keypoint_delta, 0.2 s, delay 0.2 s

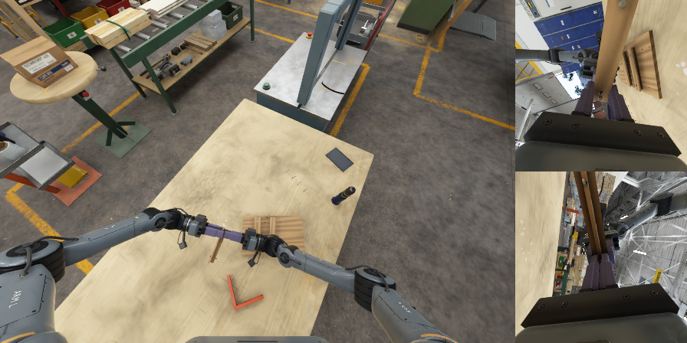R -128 768 79, -96 -18 22, 6 -88 -46, 6. L -154 763 86, 95 20 -22, -8 88 47, 28. Base. Head 0 64. Camera 930, 0 90 44, 100 0 0

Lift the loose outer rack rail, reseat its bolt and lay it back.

R491496502499503503500495498 L510501497503473484498522510 B500500500 E501500
